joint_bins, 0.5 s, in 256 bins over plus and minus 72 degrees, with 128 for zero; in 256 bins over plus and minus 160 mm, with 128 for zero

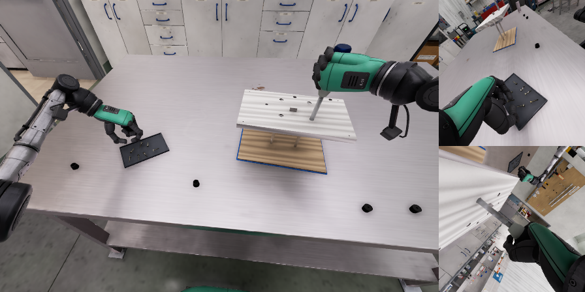R joints 59 67 -49 113 87 -18 -104, 625 -184 273, 99 8 -10, -10 98 -16, 0, tips 35 64 102, 20 38 67, 6 36 67, -9 33 63, -22 31 60. L joints 53 39 -17 55 80 -98 -75, 542 357 33, -16 -7 -98, -29 96 -2, 3, tips 18 -34 106, 18 -61 108, 6 -43 74, -10 -40 66, -21 -39 60. Torso joints 205. Base. Head 6 39. Camera 158 10 490, 65 8 -75, 11 -99 -2

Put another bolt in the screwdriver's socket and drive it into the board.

128 128 128 128 128 128 128 0 128 128 128 128 128 128 128 128 128 129 128 127 128 128 128 128 128 128 127 128 128 127 8 128 128 128 128 128 128 128 128 128 128 128 128 128 128 128 128 128 128 128 128 128
